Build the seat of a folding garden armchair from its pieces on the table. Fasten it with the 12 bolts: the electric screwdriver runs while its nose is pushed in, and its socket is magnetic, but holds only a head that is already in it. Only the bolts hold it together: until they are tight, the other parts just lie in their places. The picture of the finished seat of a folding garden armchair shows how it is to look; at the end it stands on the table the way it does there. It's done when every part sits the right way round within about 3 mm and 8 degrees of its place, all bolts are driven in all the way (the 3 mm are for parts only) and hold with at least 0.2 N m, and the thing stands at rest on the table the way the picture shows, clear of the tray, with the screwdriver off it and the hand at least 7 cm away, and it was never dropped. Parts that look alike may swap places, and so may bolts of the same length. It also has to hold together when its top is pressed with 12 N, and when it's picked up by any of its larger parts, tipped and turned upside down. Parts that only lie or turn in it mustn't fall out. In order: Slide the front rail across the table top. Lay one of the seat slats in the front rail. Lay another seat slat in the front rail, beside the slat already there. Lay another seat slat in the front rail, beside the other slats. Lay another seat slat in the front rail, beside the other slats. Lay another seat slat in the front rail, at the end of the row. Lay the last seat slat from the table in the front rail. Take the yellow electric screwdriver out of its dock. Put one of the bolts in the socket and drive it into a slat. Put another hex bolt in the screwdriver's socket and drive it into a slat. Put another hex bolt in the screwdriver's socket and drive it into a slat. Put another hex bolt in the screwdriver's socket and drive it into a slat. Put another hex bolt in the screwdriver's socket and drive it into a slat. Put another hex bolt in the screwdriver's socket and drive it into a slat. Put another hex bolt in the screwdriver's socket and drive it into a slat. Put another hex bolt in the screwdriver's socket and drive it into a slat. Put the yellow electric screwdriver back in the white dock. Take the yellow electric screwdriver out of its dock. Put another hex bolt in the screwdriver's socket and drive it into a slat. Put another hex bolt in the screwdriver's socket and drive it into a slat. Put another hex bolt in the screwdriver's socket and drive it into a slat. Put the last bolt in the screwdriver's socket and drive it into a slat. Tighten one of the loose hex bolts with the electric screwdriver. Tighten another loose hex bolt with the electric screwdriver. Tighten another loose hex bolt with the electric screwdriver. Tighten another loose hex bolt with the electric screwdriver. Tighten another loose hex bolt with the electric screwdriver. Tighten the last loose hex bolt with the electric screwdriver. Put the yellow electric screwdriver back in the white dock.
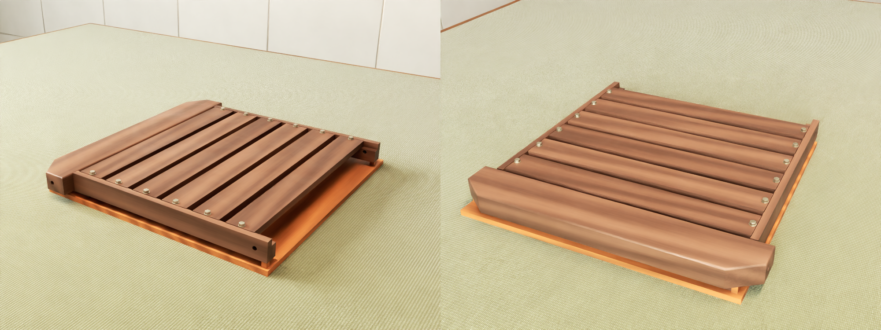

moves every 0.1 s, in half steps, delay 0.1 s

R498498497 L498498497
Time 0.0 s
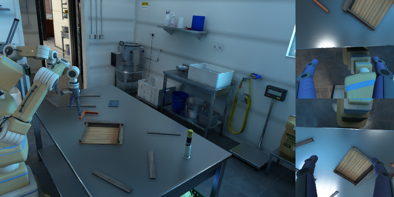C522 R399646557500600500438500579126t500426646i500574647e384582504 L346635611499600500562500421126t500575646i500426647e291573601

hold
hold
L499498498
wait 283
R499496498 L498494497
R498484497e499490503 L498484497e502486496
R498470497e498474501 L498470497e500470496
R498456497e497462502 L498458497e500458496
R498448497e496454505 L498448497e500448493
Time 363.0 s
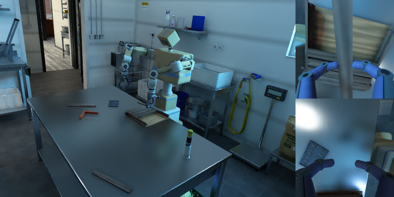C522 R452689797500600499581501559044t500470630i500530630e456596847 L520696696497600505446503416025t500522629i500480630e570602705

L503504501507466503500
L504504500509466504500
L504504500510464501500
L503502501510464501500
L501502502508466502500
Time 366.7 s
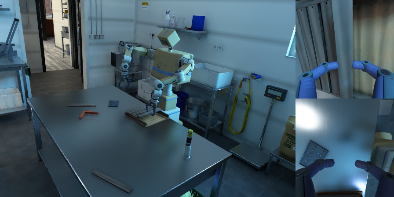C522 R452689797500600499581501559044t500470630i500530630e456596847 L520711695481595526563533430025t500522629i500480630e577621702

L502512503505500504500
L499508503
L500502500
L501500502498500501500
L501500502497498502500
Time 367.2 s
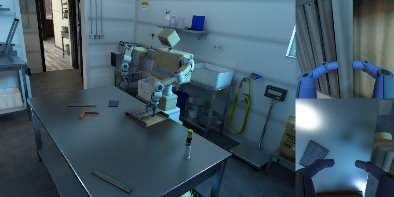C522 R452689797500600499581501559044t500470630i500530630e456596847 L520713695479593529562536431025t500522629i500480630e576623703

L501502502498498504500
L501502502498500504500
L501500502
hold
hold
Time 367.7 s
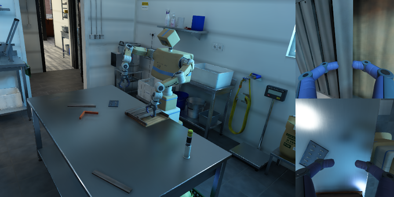C522 R452689797500600499581501559044t500470630i500530630e456596847 L520715695477593527562536430025t500522629i500480630e579624702

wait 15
L501494502
L500494504
L499494506
L499496506
hold
L500498504
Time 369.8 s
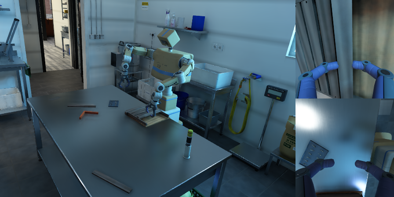C522 R452689797500600499581501559044t500470630i500530630e456596847 L519714696477593527562536430025t500522629i500480630e579624702

hold
hold
hold
hold
hold
hold
hold
L501496502
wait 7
Li500512495
Lt500497498i500506498
Lt500501500i500500501
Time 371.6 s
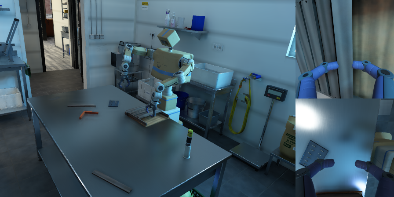C522 R452689797500600499581501559044t500470630i500530630e456596847 L519715696477593527562536430025t500522629i500480630e578624702

Lt500503500i500498500
Lt500504500i500496499
Lt500504500
Lt500502500i500496500
hold
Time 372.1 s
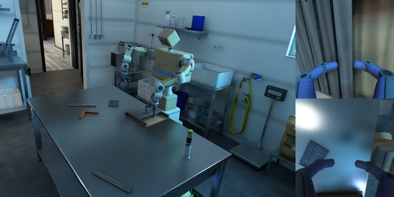C522 R452689797500600499581501559044t500470630i500530630e456596847 L519715695477593527562536430033t500527629i500477630e578624702

hold
Lt500501500i500497500
L503496505
L503490505t500503500i500496500
L502484503
L500472504491498494500t500502501
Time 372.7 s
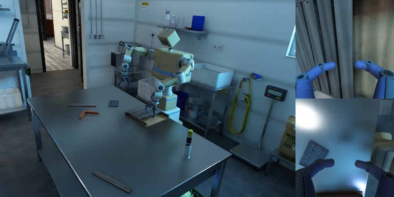C522 R452689797500600499581501559044t500470630i500530630e456596847 L519714696477593527562536430041t500529629i500471630e579624702

L499458506483498485500
L499444506476500477500
L500436507475500476500e451444517
L500440507473502477500
L499448506476500477500e444450531
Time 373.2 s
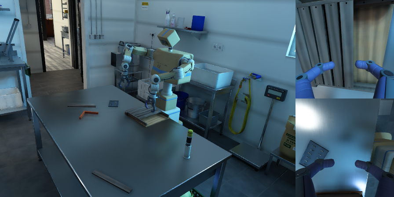C522 R452689797500600499581501559044t500470630i500530630e456596847 L519702695491599510566514426044t500531630i500470630e575615702

L500468504485500484500
L501482502492500491500
hold
hold
hold
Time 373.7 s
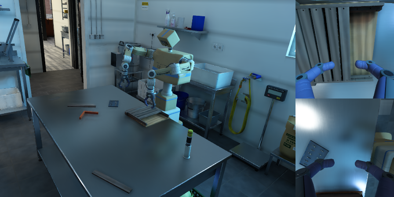C522 R452689797500600499581501559044t500470630i500530630e456596847 L519696695500600500567500426044t500531630i500470630e567608706

hold
hold
L502498503
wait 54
R501494502 L502494503
R503476501 L504478502e497484502
R503452501 L504456502e498464504
R504424502 L504430502e500442507
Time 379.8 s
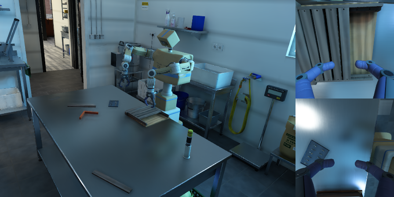C522 R452686796500600499581501559044t500470630i500530630e456595847 L519694695500600500567500425044t500531630i500470630e567606706

R503404501e517434501 L502410503e500426512
R504402502 L504402502
R504404500e531428497 L501396502e498426523
R506426501 L502406503
R504448502e523462495 L504414502e495440529
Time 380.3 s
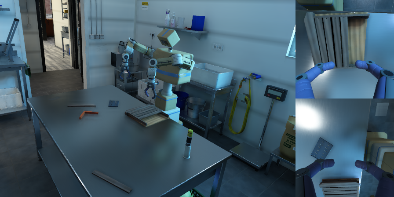C522 R452663796499600498581501559044t500470630i500530630e460580850 L519671695500600500567500426044t500531630i500470630e569589708

R502474503 L502434503
L502454503
L502476503
R501498502 L501490502
hold
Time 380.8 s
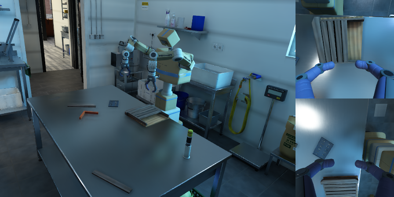C522 R452659796500600499581501559044t500470630i500530630e463574850 L519658695500600500567500426044t500531630i500470630e570578713

hold
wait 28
B500501500
B500504500
B500509500
B500515500
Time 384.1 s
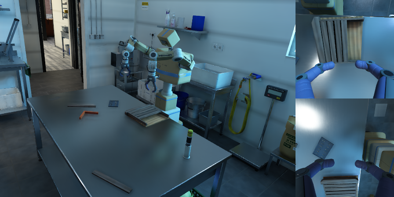C522 R453659796500600499581501559044t500470630i500530630e463574849 L519658695501600500567500426044t500531630i500470630e570578713

B499521500
B499527500
B500532500
B500537500
B499543500
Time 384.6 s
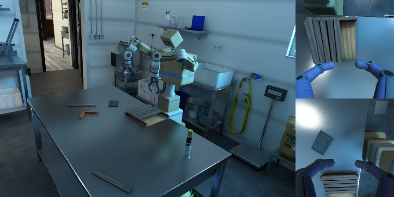C522 R459658788500600499581501559044t500470630i500530630e471574840 L525658687501600500567500426044t500531630i500470630e577578704

B499547500
B499551500
B499555500
B499559500
B499564500
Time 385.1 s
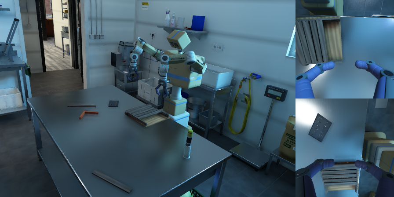C522 R476658767500600499581501559044t500470630i500530630e487574821 L542658666501600500567500426044t500531630i500470630e593578684

B499568500
B499569501
B499571501
B498573500
B498576500
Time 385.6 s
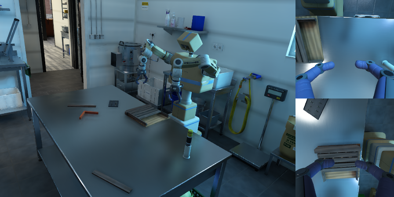C522 R496658742500600499581501559044t500470630i500530630e509574793 L563659642500600500567500426044t500531630i500470630e616578657

B499576500
B499578500
B499576500
B498578500
B498576500
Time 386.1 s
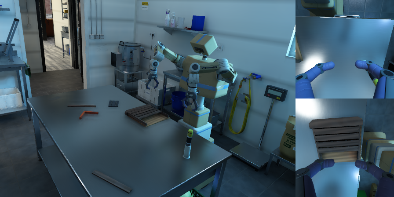C522 R524659709500600499581501559044t500470630i500530630e535574762 L590659608501600500567500426044t500531630i500470630e641578626

B499575500
B499574500
B499572500
B499568500
B499567500
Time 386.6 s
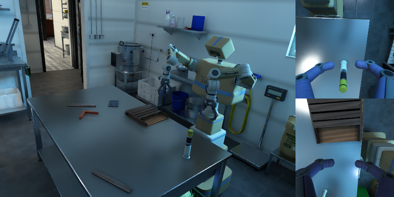C522 R549658679500600499581501559044t500470630i500530630e559574732 L615659578500600500567500426044t500531630i500470630e666578596

B499563500
B499558501
B499556500
B499552500
B499546500
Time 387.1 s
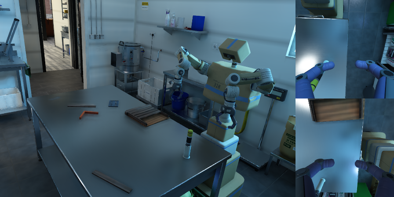C522 R568658656500600499581501559044t500470630i500530630e580574707 L634658555500600500567500426044t500531630i500470630e686578571

B499542500
B499536500
B499531500
B500526500
B500521500
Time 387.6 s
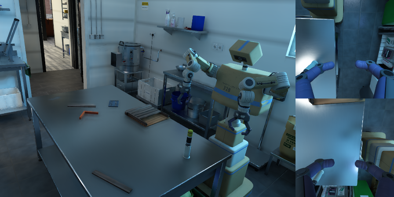C522 R582658638500600499581501559044t500470630i500530630e593574691 L648659538500600500567500426044t500531630i500470630e700578555

B500514500
B500508500
hold
hold
hold
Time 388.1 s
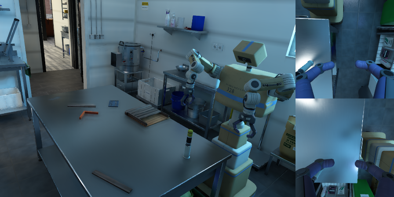C522 R587658632500600499581501559044t500470630i500530630e598574686 L653659531500600500567500426044t500531630i500470630e704578550

hold
hold
hold
hold
hold
hold
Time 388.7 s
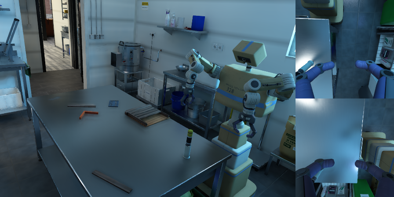C522 R587658632500600499581501559044t500470630i500530630e598574686 L653658532500600500567500426044t500531630i500470630e704578550

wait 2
B500501499
B499505494
B498512485
B497519476
B497526468
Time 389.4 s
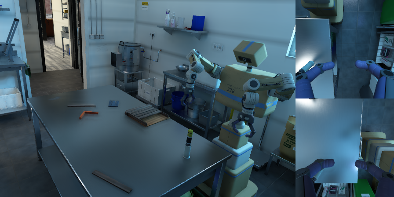C522 R588659634500600499583501556044t500470630i500530630e600574687 L652658531501600500565500424044t500531630i500470630e703578548

B496533460
B495540451
B494546443
B494551437
B494555432
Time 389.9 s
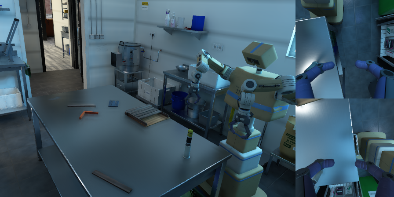C522 R599659639500600499591501541044t500470630i500530630e618574689 L644658527501600500551500414044t500531630i500470630e698578536

B494560427
B494564422
B494566419
B494570415
B494568416
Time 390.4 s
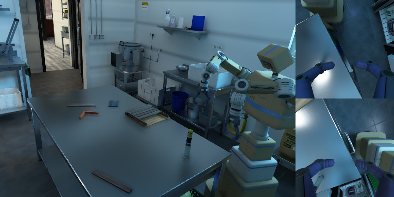C522 R618659644499600499599501514044t500470630i500530630e649574687 L630658524501600500525500403044t500531630i500470630e685578518

B494569415
B494569415
B494567418
B494566420
B494564422
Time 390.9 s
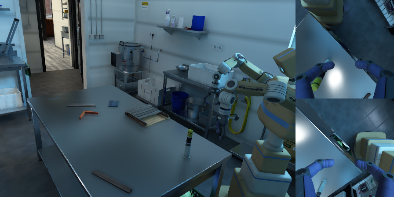C522 R637658643499600499599501487044t500470630i500530630e682574675 L616659524501600500497500400044t500531630i500470630e665578503

B494559427
B494554433
B495550438
B495544446
B495538454
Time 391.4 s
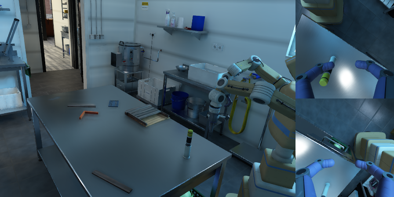C522 R656658637499600500592501460044t500470630i500530630e706574657 L602659529500600500470500405044t500531630i500470630e645578495

B496531462
B497524470
B498518478
B498510488
hold
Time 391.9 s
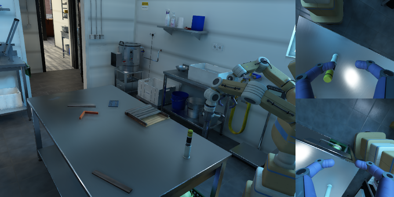C522 R663658633499600500586501450044t500470630i500530630e716574646 L597659532500600500459500409044t500531630i500470630e635578493

hold
hold
hold
hold
hold
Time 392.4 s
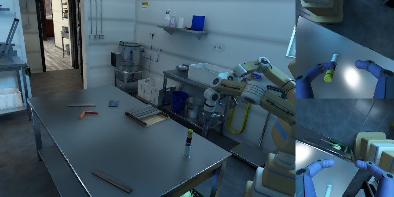C522 R663659633499600500586501449044t500470630i500530630e716574645 L597658532500600500459500409044t500531630i500470630e634578493

hold
hold
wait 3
B500502499
B501506497
B503513495
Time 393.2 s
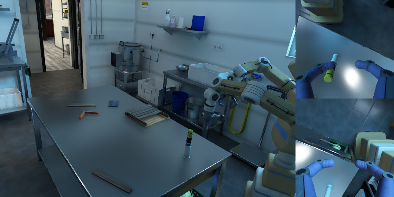C522 R663659633499600500586501449044t500470630i500530630e716574645 L597658532500600500459500409044t500531630i500470630e634578493

B504521492
B505528489
B507535486
B508541483
B509547481
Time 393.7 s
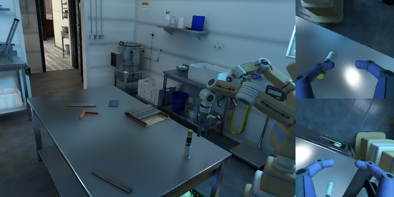C522 R658659625499600500584501446044t500470630i500530630e712574636 L588658527500600500455500411044t500531630i500470630e625578487

B511553479
B512558476
B513563474
B514566474
B514569472
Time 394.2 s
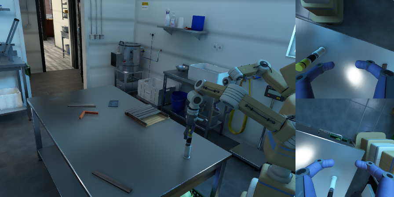C522 R647659611499600500580501440044t500470630i500530630e702574616 L571658517500600499449500414044t500531630i500470630e603578474

B514570471
B515574470
B516573471
B516574470
B516574470
